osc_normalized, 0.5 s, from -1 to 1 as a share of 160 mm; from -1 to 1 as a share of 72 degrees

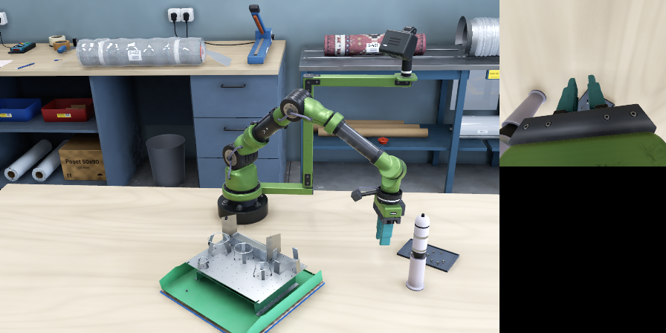R 236 435 65, 1 -5 -100, -98 -20 0, 22. Camera 1553 246 907, -90 -13 -42, -12 99 -4

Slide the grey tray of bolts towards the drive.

[-0.162, 0.275, -0.101, 0.025, 0.015, 0.510, 0.71]
